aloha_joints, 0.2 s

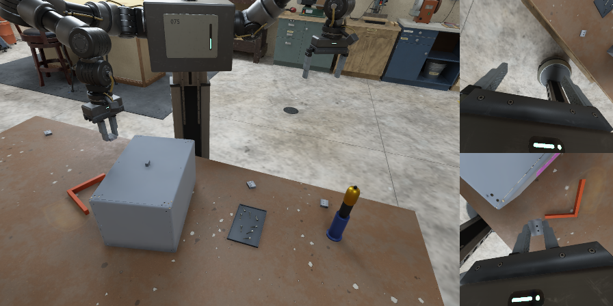R joints 111 40 -119 111 -71 10 -69, 496 -303 196, 0 0 -100, 73 -68 0, 25. L joints -29 143 26 104 -63 39 140, 482 412 382, 0 0 -100, 0 -100 0, 110. Torso joints 731. Base. Camera 1296 -87 678, -79 19 -58, 19 98 5
[-0.500, 2.488, 0.459, 1.818, -1.095, 0.682, 2.440, 1.00, 1.938, 0.701, -2.077, 1.929, -1.234, 0.169, -1.210, 0.23, 0.731, 0.000, 0.000, 0.000]

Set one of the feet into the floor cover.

[-0.501, 2.488, 0.461, 1.820, -1.094, 0.680, 2.443, 1.00, 1.970, 0.611, -2.070, 1.954, -1.213, 0.203, -1.403, 0.18, 0.732, 0.000, 0.000, 0.000]
